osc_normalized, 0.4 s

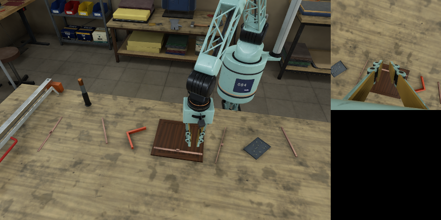R 757 -380 291, 1 1 -100, 2 -100 -1, 26. Base. Camera 1397 -471 1120, -71 -5 -70, -6 100 0

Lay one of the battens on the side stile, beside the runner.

[0.000, 0.000, 0.000, 0.000, 0.000, 0.000, 0.70, 0.057, 0.466, 0.345]
